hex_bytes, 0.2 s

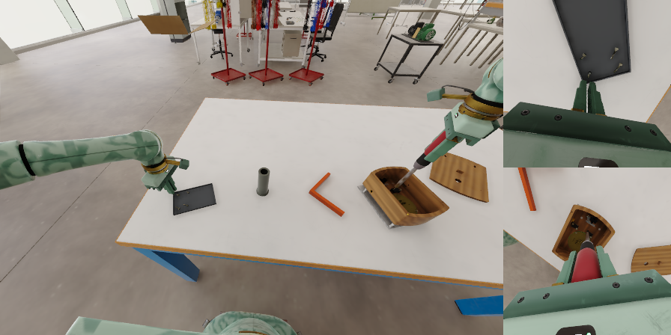R 499 316 343, -1 100 1, 58 0 82, 35. L -288 501 348, 0 100 0, -22 0 -98, 5. Base. Head 6 48. Camera 1298, 0 74 67, 100 0 0

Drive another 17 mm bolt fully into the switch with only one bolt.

7FF7FD7F4800800800C75800800800800800800EEE800800800800800
